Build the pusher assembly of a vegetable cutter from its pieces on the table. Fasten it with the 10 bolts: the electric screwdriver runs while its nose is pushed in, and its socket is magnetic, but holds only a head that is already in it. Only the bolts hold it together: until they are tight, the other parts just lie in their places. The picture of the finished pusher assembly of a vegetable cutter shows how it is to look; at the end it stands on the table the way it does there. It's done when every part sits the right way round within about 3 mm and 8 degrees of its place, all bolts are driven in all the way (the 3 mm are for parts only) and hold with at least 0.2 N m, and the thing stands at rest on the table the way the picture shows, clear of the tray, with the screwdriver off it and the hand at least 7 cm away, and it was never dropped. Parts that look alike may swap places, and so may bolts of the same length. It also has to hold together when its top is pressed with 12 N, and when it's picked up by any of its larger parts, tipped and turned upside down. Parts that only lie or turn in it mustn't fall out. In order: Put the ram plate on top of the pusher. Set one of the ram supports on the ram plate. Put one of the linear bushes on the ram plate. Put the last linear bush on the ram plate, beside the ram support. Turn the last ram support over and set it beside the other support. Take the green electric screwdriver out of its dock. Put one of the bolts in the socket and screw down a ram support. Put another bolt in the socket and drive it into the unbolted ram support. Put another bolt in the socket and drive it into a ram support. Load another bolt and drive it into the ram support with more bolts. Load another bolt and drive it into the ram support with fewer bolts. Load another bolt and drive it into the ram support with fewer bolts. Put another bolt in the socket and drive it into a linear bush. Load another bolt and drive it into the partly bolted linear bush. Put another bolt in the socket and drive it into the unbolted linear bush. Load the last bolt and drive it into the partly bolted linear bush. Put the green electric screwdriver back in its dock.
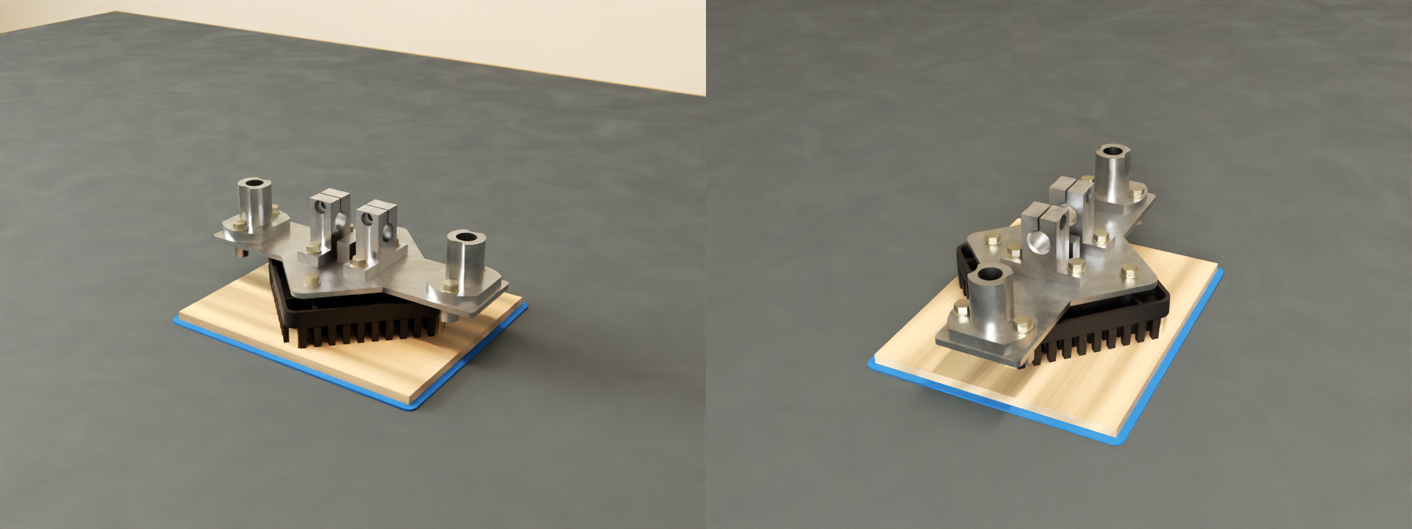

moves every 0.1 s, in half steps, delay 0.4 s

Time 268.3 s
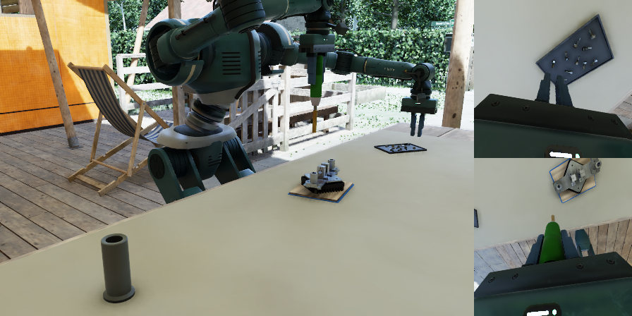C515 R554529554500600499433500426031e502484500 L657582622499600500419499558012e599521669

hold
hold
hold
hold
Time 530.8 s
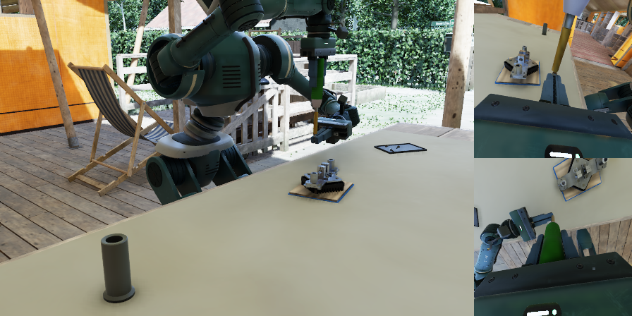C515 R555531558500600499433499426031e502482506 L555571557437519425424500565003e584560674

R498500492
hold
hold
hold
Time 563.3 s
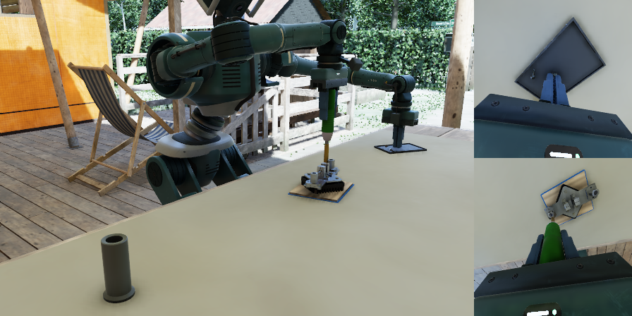C515 R559550534500600499433499426031e497501493 L639591620500600500574500432003e594531679

R499442503 L430466446467572510500
R496448513 L426474444463574508500
R491454531 L423480443460572505500
R485466550 L424486444456570502500
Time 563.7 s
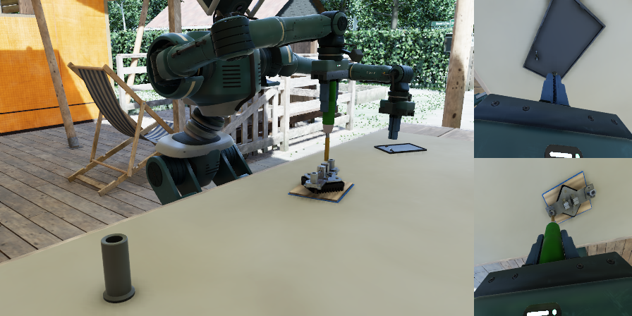C515 R559544534500600499433500426031e497499493 L631582614491599489550495414003e593529681

R482476561 L425490446453570500500
R479488565 L428492447448568495500
R483494558 L429494444446564492500
R487496545 L428494443444562488500
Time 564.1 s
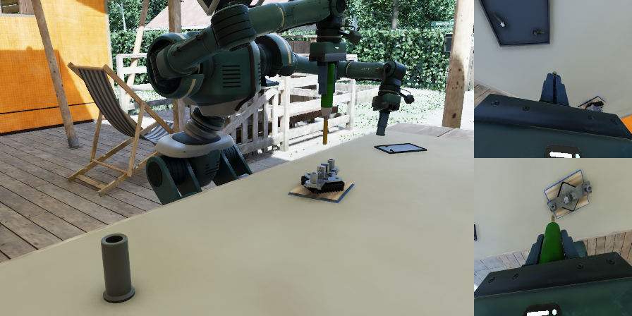C515 R558533539501600499433500426031e497493496 L616577602476593472500471404003e592528683

R493496526 L430494442443560484500
R497498511 L429496444439556482500e500516496
L430498446437554478500
L431498445435550475500
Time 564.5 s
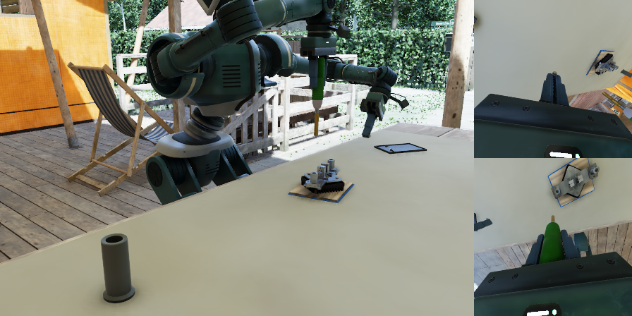C515 R554531551501600499433500426031e500490500 L600575590461580454457440432003e591529684

L432498443434544476500
L433496444433540474500
L431494445431536470500
L428492447429532467500
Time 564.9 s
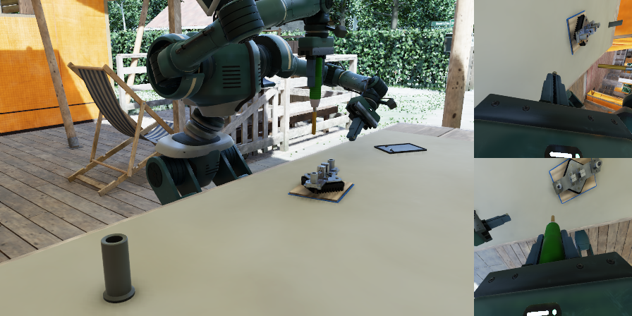C515 R553531554500600499433500426031e502489501 L585575578450563441429431487003e591534683

L430492451430528469500
L437492456436522472500
L444494461447516476500
L461496473460510480500
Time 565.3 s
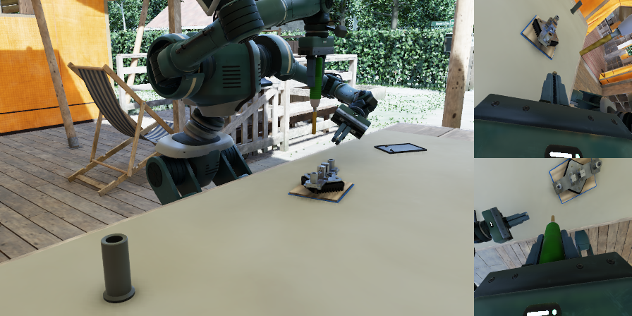C515 R553531554500600499433500426031e502489501 L571574566441541430421453539003e590544679

L477496482476504488500
L490498494488502495500
hold
L500500500
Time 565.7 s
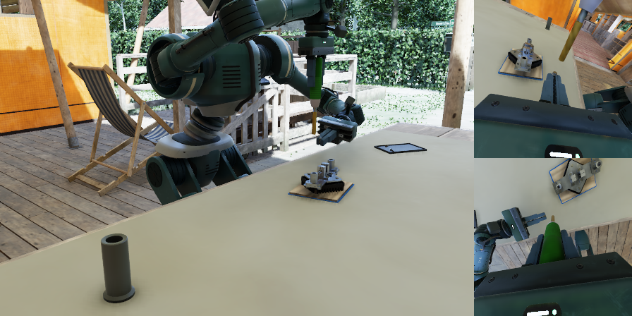C515 R553531554500600499433500426031e501489501 L558572557437522426423492563003e585559673

hold
hold
hold
hold
hold
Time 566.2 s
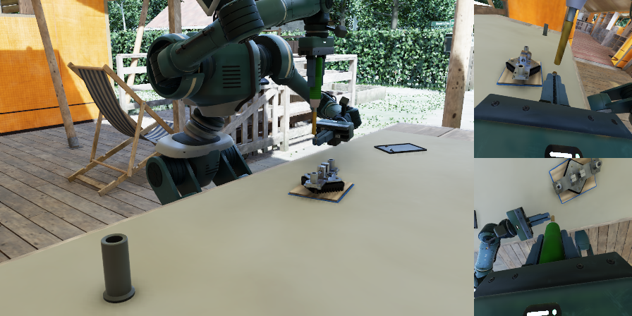C515 R553531554500600499433500426031e501489501 L556572555436518425424500565003e583563671

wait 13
R501498502
R505500506
R510502511
R512504510
R511504508
R507502505
R504504503
R501504502
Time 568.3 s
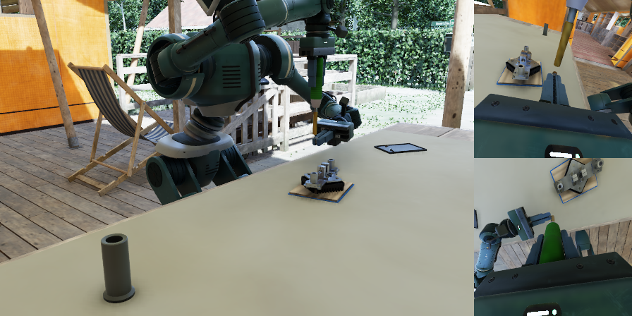C515 R554531555500600499433500426031e503489502 L556572555436518425424500565003e583563671

R500504500
R500502500
R500500500500476500500
R500498500500434500500
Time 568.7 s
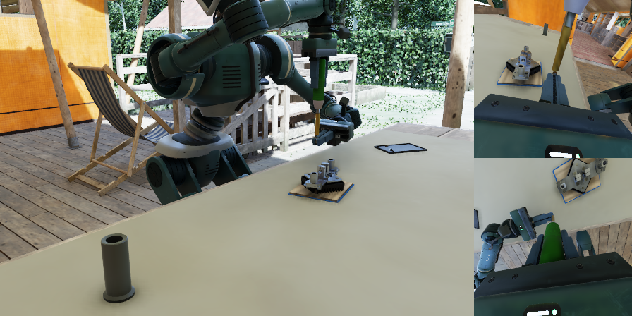C515 R556532556500600499433500426031e504490503 L556572555436518425424500565003e583563671

R500498500500402500500
R499500498500392500500
R499500498500392500500e498500496
R499498498500392500500e494492496
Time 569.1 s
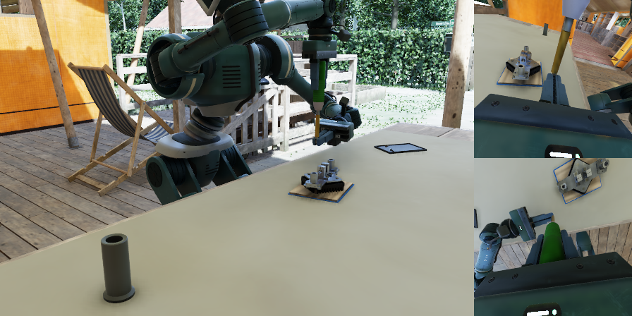C515 R556533556501600499438500422031e504491503 L556572555436518425424500565003e583563671

R497498499
R497498499500522500500
R500498500500586500500
R501498502500608500500
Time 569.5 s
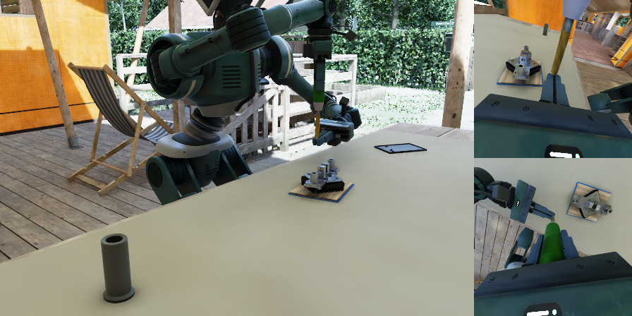C515 R556534556501600500508500400031e505494502 L556572555436518425424500565003e583563671

R502500504500610500500
R502500504500608500500
R502500504500584500500
R501500502500542500500 L500498500
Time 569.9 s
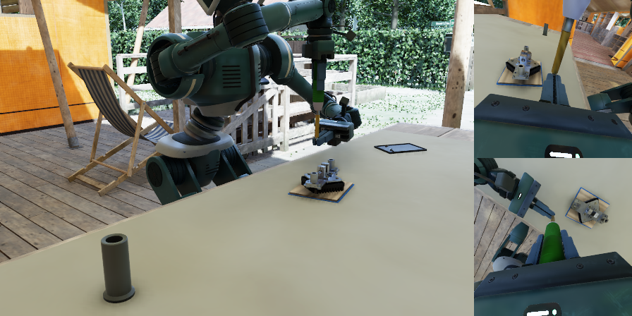C515 R556533556501600500506500400031e504491502 L556572555436518425424500565003e583563671

R500500500500512500500
hold
hold
R500500500499492498500
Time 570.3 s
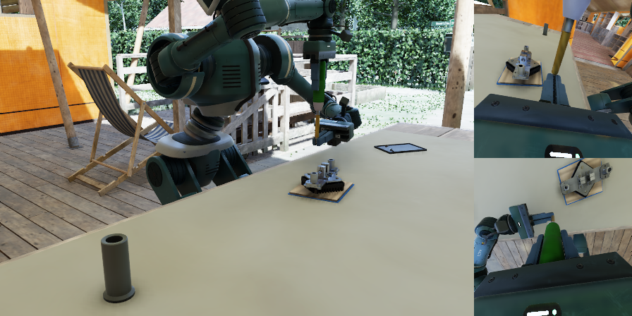C515 R556534556500600499437500422031e503487504 L556572555436518425424500565003e583563671

R501498497500454500500
R502498495500414500500
R503498496499396498500
R500500500499392498500
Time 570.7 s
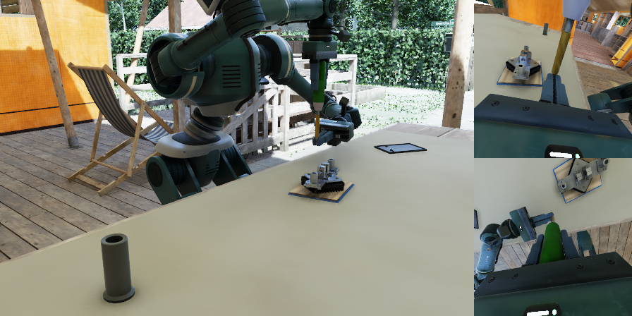C515 R556534556500600499433500426031e503486504 L556572555436518425424500565003e583562671

R496500502500390500500
R496500500500390500500
R498498496500392500500e501512497
R500500496500406500500e495490498
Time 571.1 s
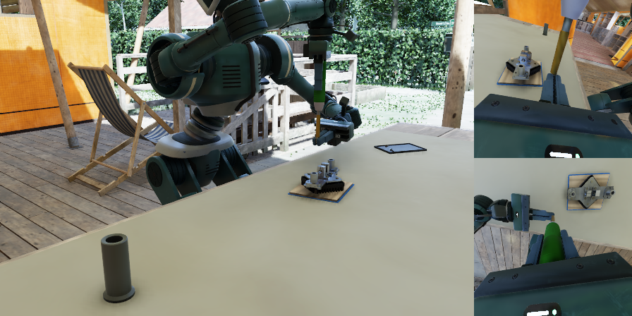C515 R556533556501600500479500402031e504490503 L556572555437518425424500565003e583562671

R501500497500480500500
R501500502500560500500
R499500503498600501500
R500498504500608500500
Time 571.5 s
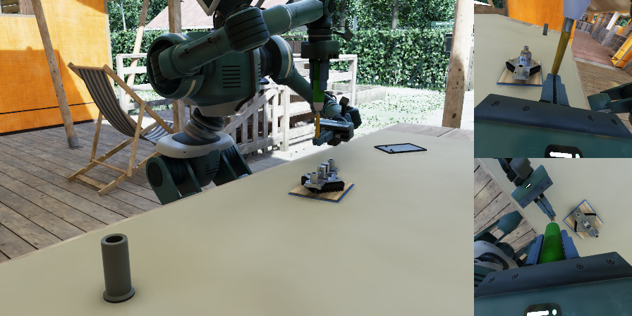C515 R556533555501600501555500417031e505494502 L556572555436518425424500565003e583563671

R497498504500610500500e489468510
R499500503500610500500
R499500503500610500500
R499500503500602500500
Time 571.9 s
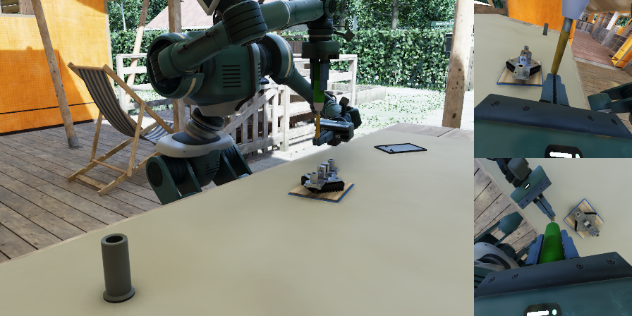C515 R556534555501600500536500407031e504490502 L556572555436518425424500565003e583562671

R499500503500564500500
R501500502500524500500
hold
hold
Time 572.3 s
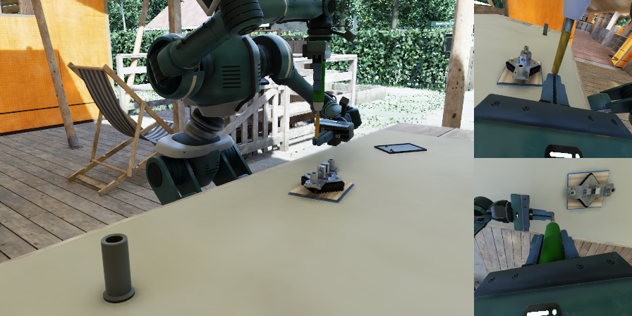C515 R556534556501600499457500410031e502484504 L556572555436518425424500565003e583563671

hold
R500498500
R500496500
R500492500
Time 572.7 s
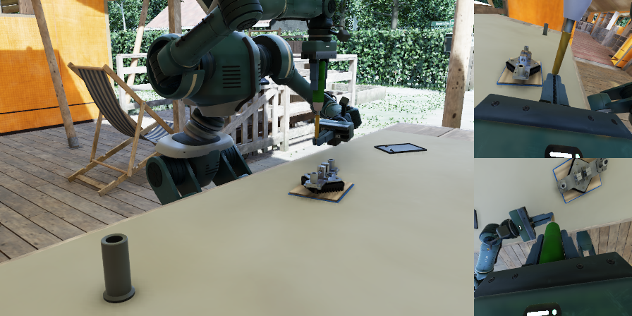C515 R556534556500600499433499425031e501482506 L556572555437518425424500565003e583563671

R498488501
R496486497
R495486494
R494488492
R491492491
R490496494
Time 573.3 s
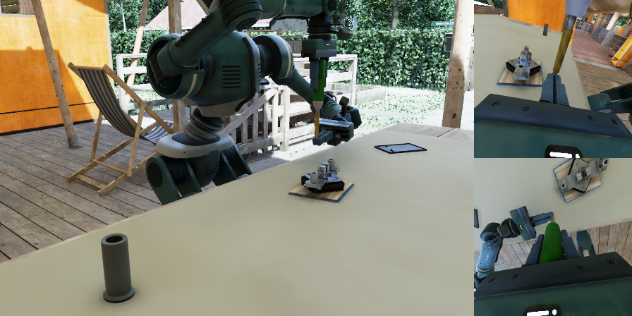C515 R556532556500600499433500425031e501481505 L556572555436518425424500565003e583563671

R493498495
R495498496
hold
hold
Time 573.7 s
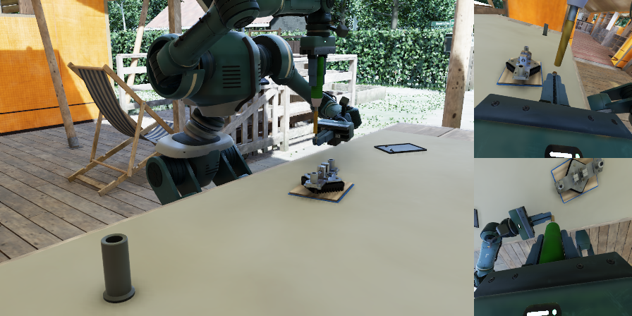C515 R554531555500600499433500425031e499481504 L556572555436518425424500565003e583563671

hold
hold
hold
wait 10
R501498502
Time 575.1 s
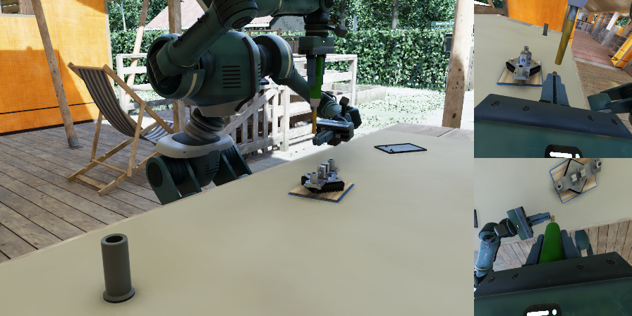C515 R553530554500600499433500425031e498481503 L556572555436518425424500565003e583563671

R505500504
R507502505
R508504507
R511506508
R508506507
R505506504
R501506502
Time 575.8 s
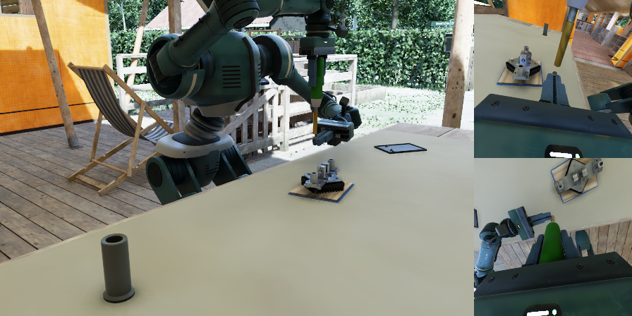C515 R554531555500600499433500425031e499481504 L556572555436518425424500565003e583563671

R500506500
R500504500
R500502500500494500500
R501500497500456500500
